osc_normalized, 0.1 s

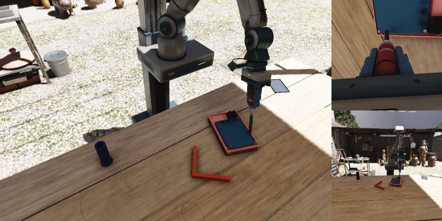R 603 30 178, 33 -11 -94, -89 29 -35, 30. Base. Camera 940 -530 688, -63 35 -69, 50 87 -2

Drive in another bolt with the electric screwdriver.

[-0.091, 0.011, 0.028, 0.056, 0.142, -0.001, 1.00, 0.000, 0.000, 0.000]
